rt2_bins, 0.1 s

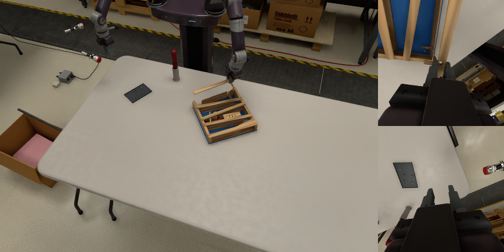R 462 -350 227, 0 0 -100, -37 -93 0, 38. L 404 377 143, -23 -20 -95, -70 -65 30, 19. Base. Camera 1702 611 1372, -58 -23 -78, -31 95 -4

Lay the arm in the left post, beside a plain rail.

0 128 128 128 128 128 128 153 128 127 120 128 128 128 255 128 128 128
